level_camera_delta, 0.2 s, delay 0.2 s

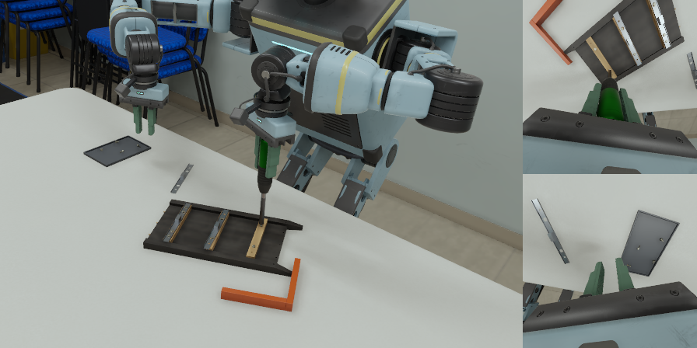R -247 613 1251, 0 100 0, -98 0 19, 22. L 51 533 955, 0 100 0, -53 0 85, 31. Base. Camera 1461, 4 50 87, 100 -8 0

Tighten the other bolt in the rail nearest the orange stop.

R500500500 L501502499500500500469
